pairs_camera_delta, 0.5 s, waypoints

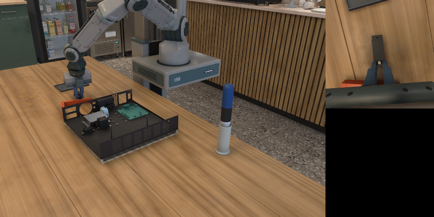R -377 -58 1326, -11 77 64, 88 -22 42, 12. Base. Camera 1304, 0 -90 -43

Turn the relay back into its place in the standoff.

position x=+4 y=-17 z=-18 rotation rx=+0.0 ry=-2.2 rz=-1.1 | base forward=+0 left=+0 turn_left=+0.0
